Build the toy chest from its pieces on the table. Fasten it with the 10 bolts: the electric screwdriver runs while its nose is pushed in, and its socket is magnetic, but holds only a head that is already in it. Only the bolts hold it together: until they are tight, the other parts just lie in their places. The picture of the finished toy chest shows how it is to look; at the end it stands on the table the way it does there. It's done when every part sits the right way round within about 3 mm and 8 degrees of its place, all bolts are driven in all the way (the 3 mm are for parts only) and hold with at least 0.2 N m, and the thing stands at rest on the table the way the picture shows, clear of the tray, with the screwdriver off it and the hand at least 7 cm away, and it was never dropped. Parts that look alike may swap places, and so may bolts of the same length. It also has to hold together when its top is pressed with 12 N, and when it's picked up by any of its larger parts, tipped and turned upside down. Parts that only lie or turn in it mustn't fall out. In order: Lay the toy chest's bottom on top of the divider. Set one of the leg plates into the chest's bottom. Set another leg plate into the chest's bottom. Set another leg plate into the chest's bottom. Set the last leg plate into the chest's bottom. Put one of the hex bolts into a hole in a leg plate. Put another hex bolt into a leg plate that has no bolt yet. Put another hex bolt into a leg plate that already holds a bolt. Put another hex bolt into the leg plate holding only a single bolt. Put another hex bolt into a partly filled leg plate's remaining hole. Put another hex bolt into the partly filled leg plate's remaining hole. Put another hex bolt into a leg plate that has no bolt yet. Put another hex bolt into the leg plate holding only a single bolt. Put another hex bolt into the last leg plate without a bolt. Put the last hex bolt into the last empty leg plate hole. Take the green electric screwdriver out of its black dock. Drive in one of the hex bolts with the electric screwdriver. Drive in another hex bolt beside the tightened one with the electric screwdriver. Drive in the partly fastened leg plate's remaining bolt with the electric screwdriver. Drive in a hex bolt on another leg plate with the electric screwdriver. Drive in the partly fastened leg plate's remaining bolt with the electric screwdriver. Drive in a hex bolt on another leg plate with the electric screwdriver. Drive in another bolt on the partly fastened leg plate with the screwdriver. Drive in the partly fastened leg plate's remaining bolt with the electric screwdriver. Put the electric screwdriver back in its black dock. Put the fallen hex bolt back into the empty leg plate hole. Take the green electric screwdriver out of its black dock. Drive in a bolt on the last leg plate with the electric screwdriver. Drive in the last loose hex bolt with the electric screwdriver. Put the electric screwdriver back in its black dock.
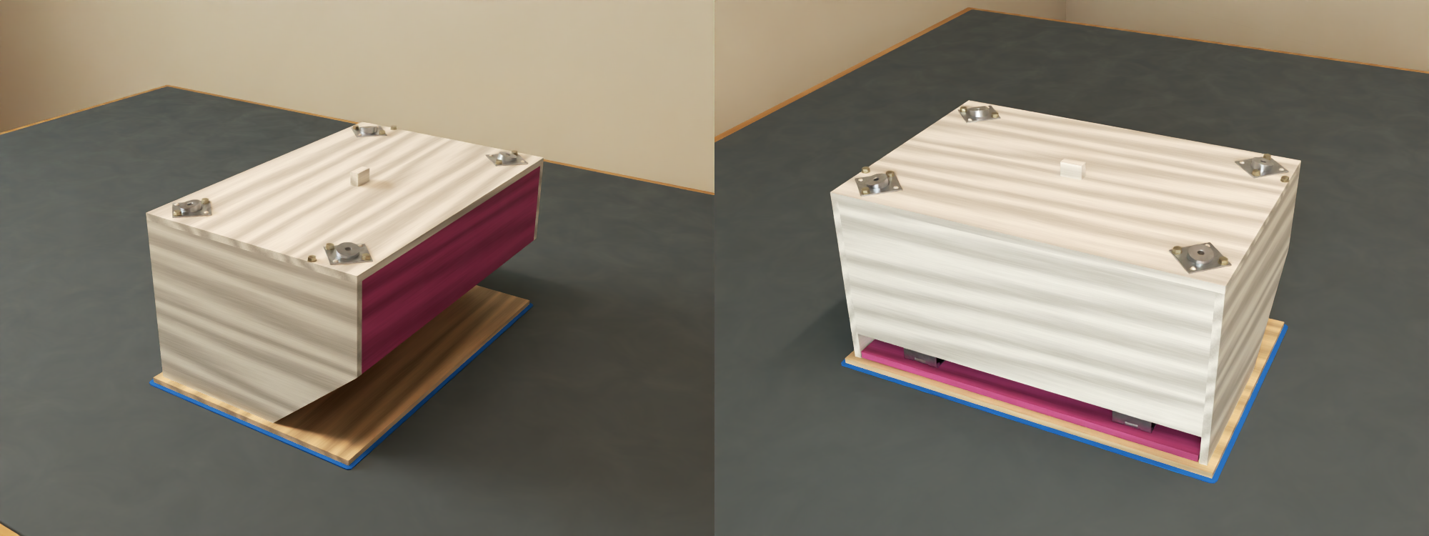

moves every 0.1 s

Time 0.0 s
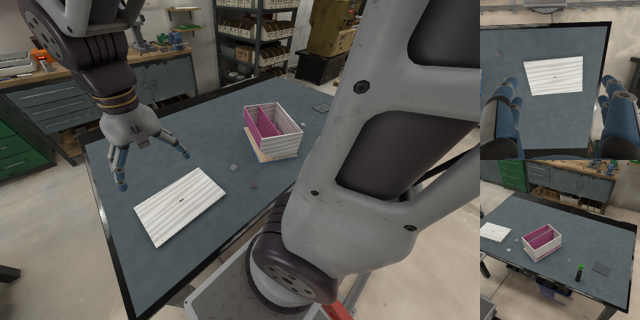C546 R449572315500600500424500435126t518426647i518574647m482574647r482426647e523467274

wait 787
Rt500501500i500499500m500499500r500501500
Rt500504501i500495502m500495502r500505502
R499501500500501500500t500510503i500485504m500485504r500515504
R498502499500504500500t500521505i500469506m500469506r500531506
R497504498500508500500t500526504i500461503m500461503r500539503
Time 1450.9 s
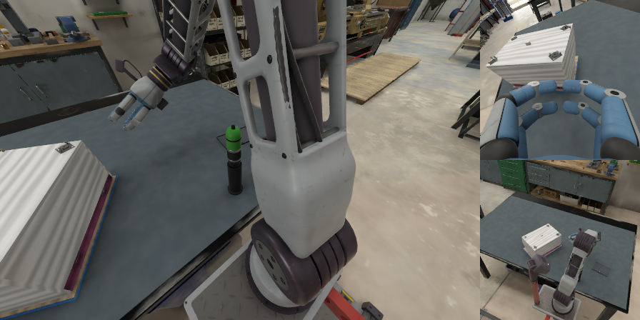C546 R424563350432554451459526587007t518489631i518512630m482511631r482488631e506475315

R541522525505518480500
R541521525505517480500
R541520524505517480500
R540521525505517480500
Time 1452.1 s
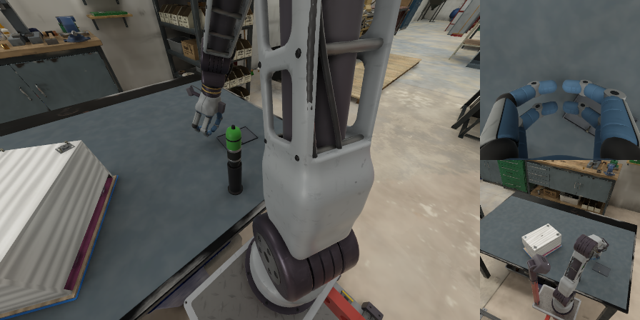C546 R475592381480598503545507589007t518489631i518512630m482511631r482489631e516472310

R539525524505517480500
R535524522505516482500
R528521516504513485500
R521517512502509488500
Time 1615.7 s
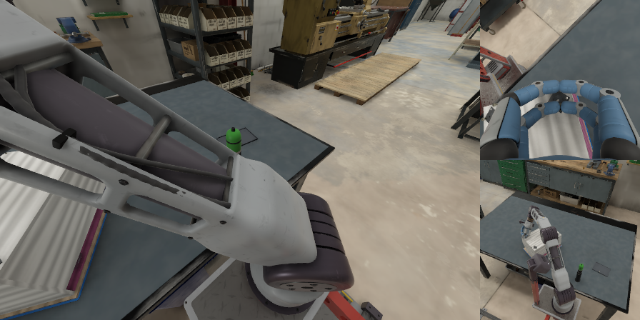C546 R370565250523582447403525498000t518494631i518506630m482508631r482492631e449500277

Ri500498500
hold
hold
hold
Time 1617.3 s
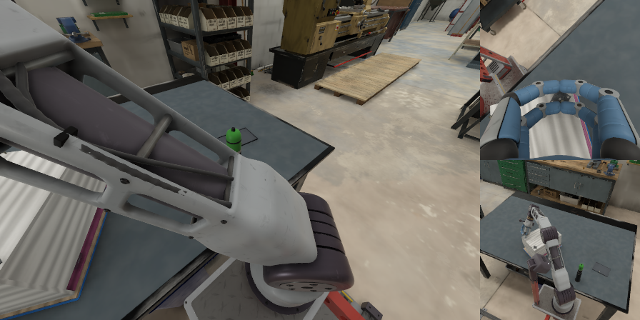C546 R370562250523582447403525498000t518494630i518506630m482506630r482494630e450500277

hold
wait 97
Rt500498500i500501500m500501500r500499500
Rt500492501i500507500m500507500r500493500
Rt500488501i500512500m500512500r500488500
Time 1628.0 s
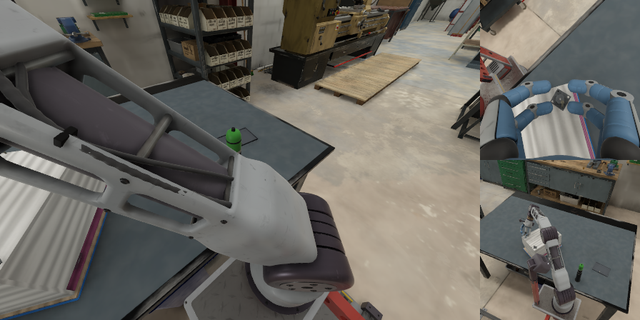C546 R370562250523582447403525498022t518480630i518519630m482518630r482481631e450500277

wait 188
R500500500501500500500t500502500i500498500m500499500r500502500
R500500500503499500500t500504499i500495498m500495498r500505498
R500500499506497499500t500509496i500488494m500488494r500512494
R500500498510495498500t500514492i500480488m500480488r500520488
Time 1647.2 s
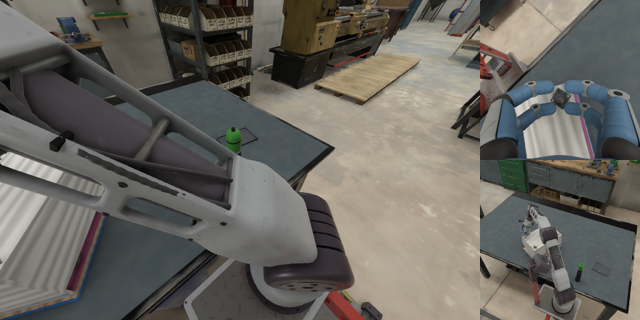C546 R370562250524585453404526497008t518487628i518511627m482511627r482489627e449500276

R500502497515494498500t500513493i500482490m500482490r500518490
R500503497519493498500t500512494i500483491m500483491r500517491
R499504496520493498500t500508498i500489496m500488495r500512495
R499504497518494499500t500508498i500488494m500487494r500513494
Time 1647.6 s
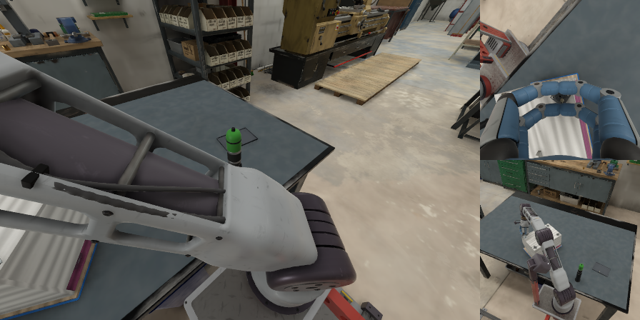C546 R370563250530593477405530495000t518494626i518505626m482505626r482494626e446504270

R498503498514496500500t500496505i500506505m500506505r500495505
R499502499510497500500t500495504
hold
hold
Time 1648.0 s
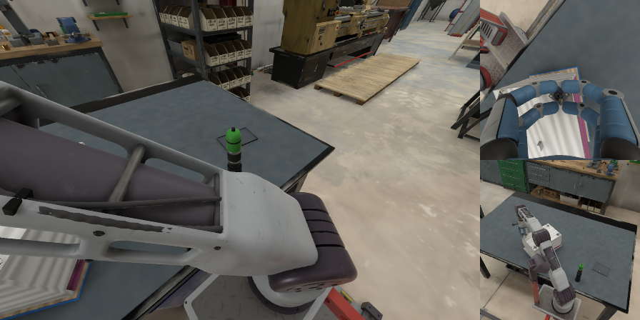C546 R370564250531595489405530496005t518489631i518510630m482511630r482490631e445506265

hold
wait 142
R500501500
R500502500
R501503499
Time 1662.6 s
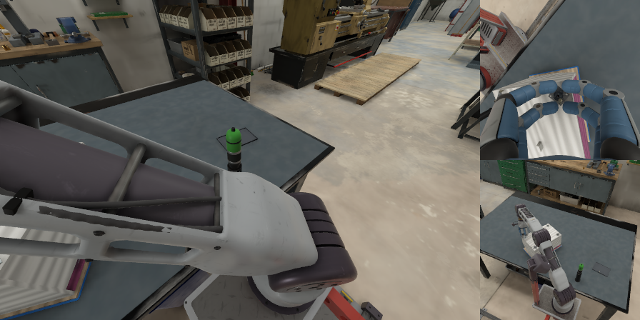C546 R370564250531594489405531496005t518489631i518511631m482511630r482489631e445506265

R501505499
R501505499
R501505500
R502503500
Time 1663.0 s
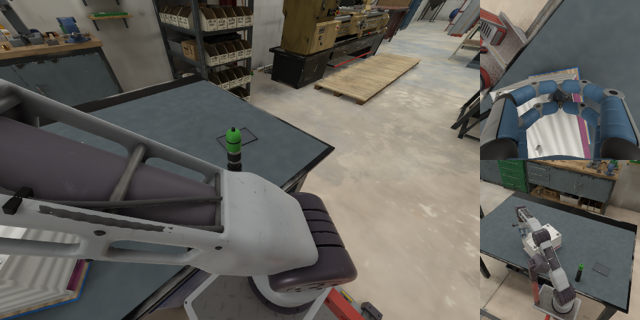C546 R371566250531594489405531496005t518489631i518511631m482511631r482489631e445505265

R501502500
R500501500
R500501500
hold
hold
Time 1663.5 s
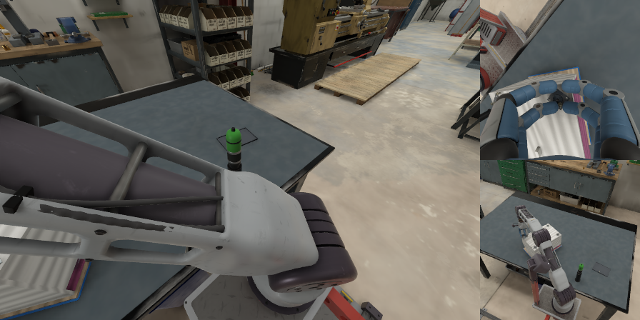C546 R371567250531595489405530496005t518489631i518511631m482511631r482489631e446505265

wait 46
R500501499
R501502499
R501502499
hold
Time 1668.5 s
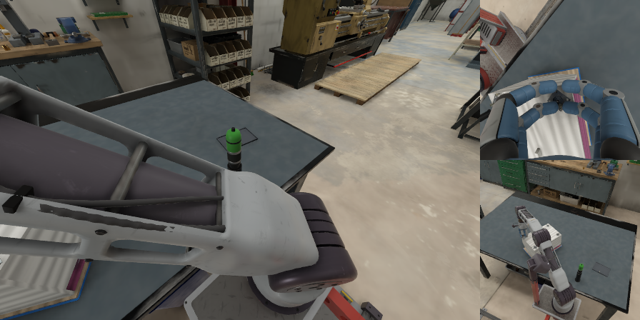C546 R371568249531595489405531496005t518489631i518511631m482511631r482489631e446505265

hold
hold
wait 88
R500501500
hold
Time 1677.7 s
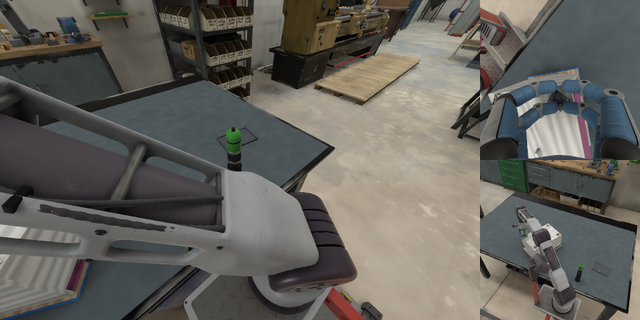C546 R371568249531595489405530496005t518489631i518511631m482511631r482489631e446505265

hold
hold
hold
hold
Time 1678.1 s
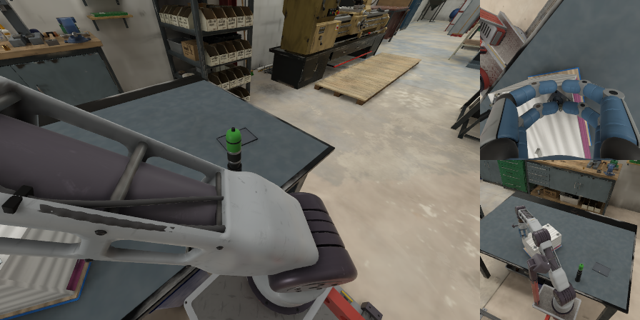C546 R371568249531595489405530496005t518489631i518511631m482511631r482489631e446505265

hold
hold
Rr500499500
hold
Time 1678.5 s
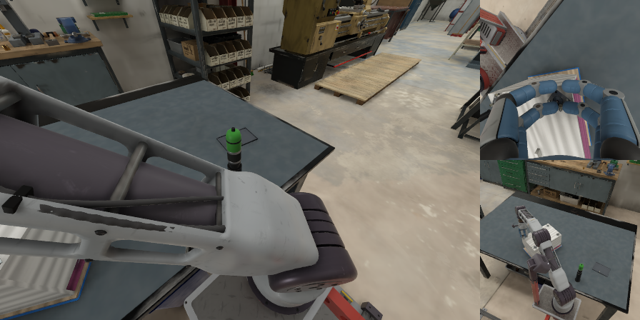C546 R371568249531595489405530496006t518489631i518511631m482511631r482489631e446505265

hold
hold
hold
hold
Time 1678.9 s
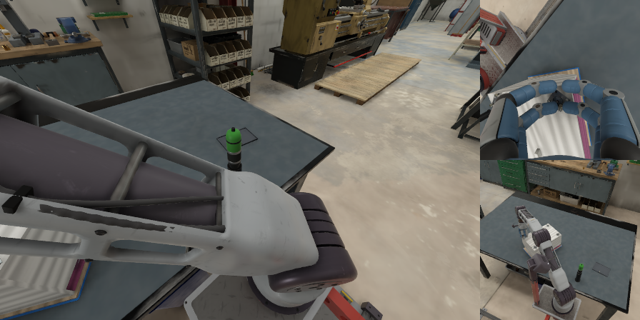C546 R371568249531595489405530496006t518489631i518511631m482511631r482489631e446505265

hold
hold
hold
hold
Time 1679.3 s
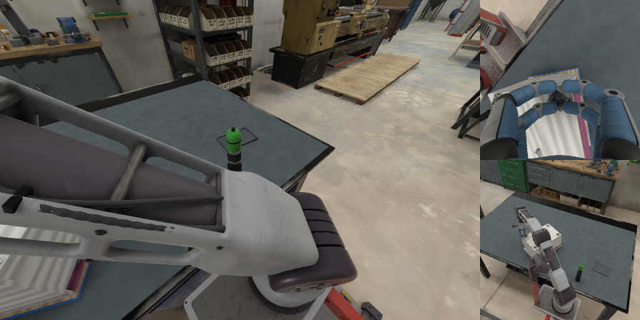C546 R371568249531595489405530496006t518489631i518511631m482511631r482489631e446505265

hold
hold
hold
hold
hold
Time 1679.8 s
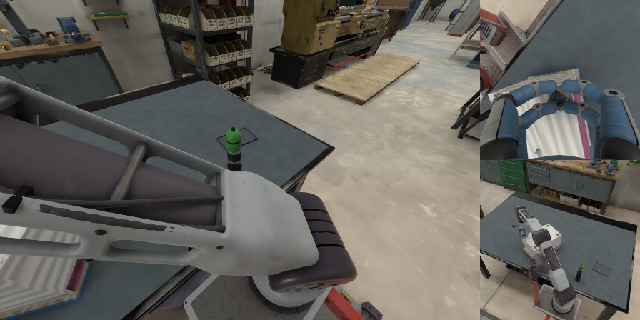C546 R371568249531595489405530496006t518489631i518511631m482511631r482489631e446505265

hold
hold
hold
hold
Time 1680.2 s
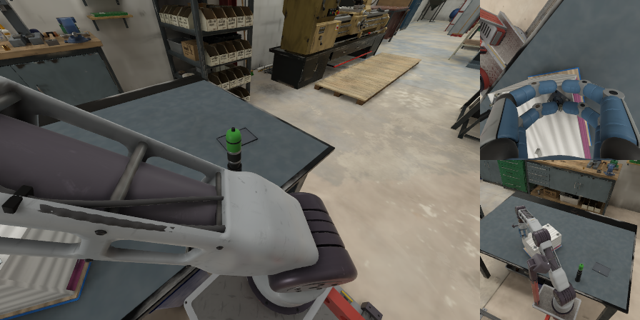C546 R371568249531595489405530496006t518489631i518511631m482511631r482489631e446505265

hold
hold
hold
hold
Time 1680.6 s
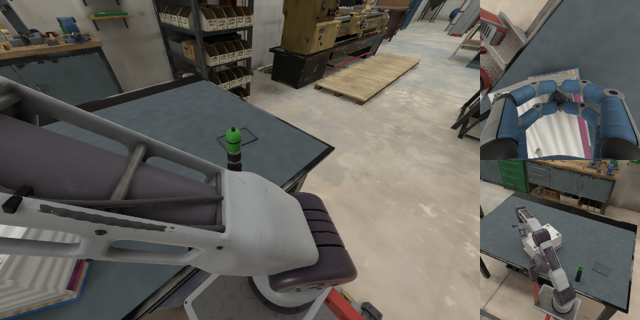C546 R371568249531595489405530496006t518489631i518511631m482511631r482489631e446505265

hold
hold
hold
hold
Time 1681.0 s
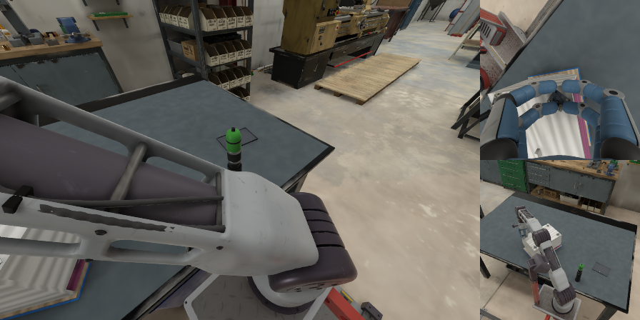C546 R371568249531595489405530496006t518489631i518511631m482511631r482489631e446505265

hold
hold
hold
hold
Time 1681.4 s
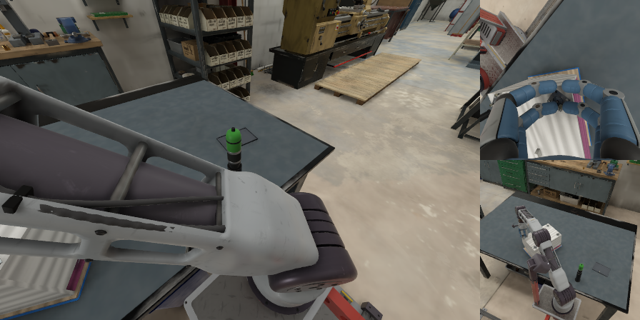C546 R371568249531595489405530496006t518489631i518511631m482511631r482489631e446505265

hold
hold
hold
hold
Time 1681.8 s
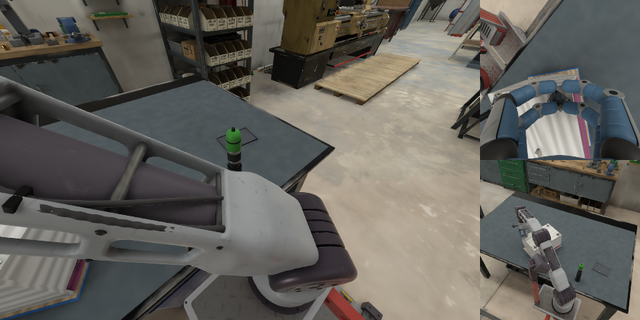C546 R371568249531595489405530496006t518489631i518511631m482511631r482489631e446505265

hold
hold
hold
hold
